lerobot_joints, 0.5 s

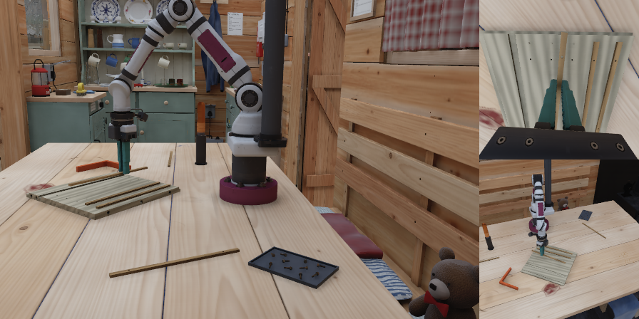R joints 13 34 112 -11 39 -66, 365 -84 824, 0 -1 -100, -69 72 -1, 8. Camera 188 1221 1149, -13 -97 -22, -99 12 2
{"j1.pos": 12.7, "j2.pos": 33.8, "j3.pos": 112.3, "j4.pos": -10.9, "j5.pos": 38.8, "j6.pos": -65.9, "grip.pos": 10}

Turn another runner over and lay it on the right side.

{"j1.pos": 9.3, "j2.pos": 35.4, "j3.pos": 116.3, "j4.pos": -8.0, "j5.pos": 32.7, "j6.pos": -66.2, "grip.pos": 0}
